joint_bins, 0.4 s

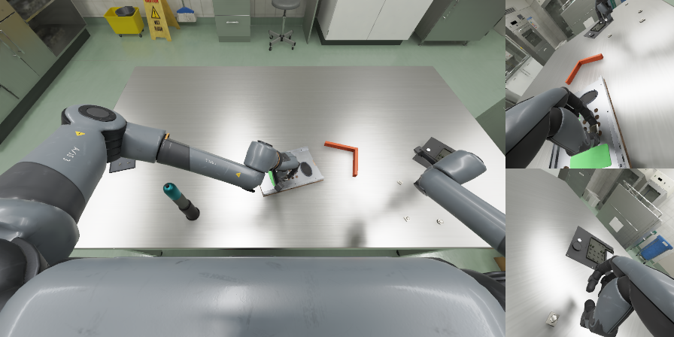R joints -20 69 -10 99 23 -60 91, 421 -610 43, 1 0 -100, 44 -90 0, 4, tips 17 32 107, 25 60 109, 6 44 74, -13 41 66. L joints 68 32 -103 105 25 -37 63, 440 -118 38, 0 0 -100, -53 85 0, 3, tips 17 -33 124, 25 -60 125, 6 -45 67, -13 -41 60. Torso joints 673. Base. Head 0 60. Camera 116 -1 651, 50 0 -87, 0 -100 0

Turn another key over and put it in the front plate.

165 100 109 126 116 50 189 0 129 131 127 128 125 126 128 128 124 128 128 124 129 126 126 125 130 134 122 0 128 128 128 128 128 128 128 128 128 128 128 128 126 128 128 128 128 128
